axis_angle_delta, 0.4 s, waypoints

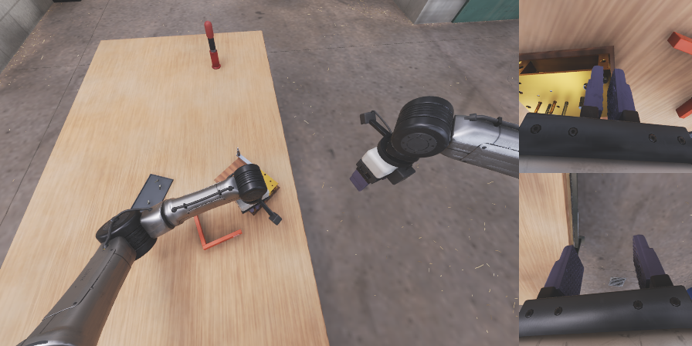R 451 -252 276, 0 0 -100, 46 -89 0, 60. L 446 33 60, 0 0 -100, -57 83 0, 10. Base. Head 2 62. Camera 225 2 703, 47 2 -88, 3 -100 0

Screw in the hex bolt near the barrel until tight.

right position: 0.0 0.1 0.0; rotation: 0.73 0.64 -0.26 0.1
left position: -0.1 0.2 0.0; rotation: 0.60 0.23 -0.77 0.5; gripper: 0.7
base: 0.0 0.0 0.0
head: -0.1 -0.1
